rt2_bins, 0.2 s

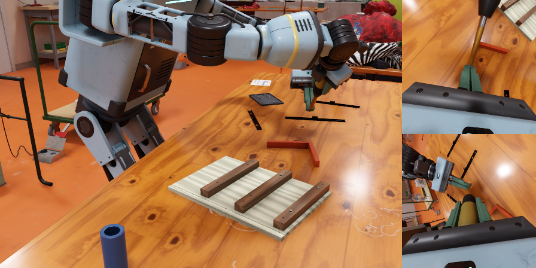R 592 6 188, -24 67 -71, 77 -32 -56, 32. L 553 110 89, 22 -61 -76, -94 -35 0, 2. Base. Camera 729 -1104 471, -39 84 -37, 91 41 -2

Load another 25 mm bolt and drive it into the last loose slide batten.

0 128 127 127 120 147 106 255 128 128 128 128 128 128 255 128 128 128
